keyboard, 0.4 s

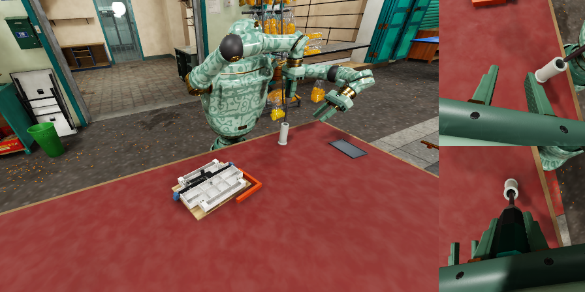R 313 322 909, 0 100 0, -25 0 97, 33. L 422 397 799, -71 69 -12, -16 0 99, 39. Base. Camera 598, -3 55 83, 100 5 0

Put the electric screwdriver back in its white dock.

R> a1 f34 s2 x33
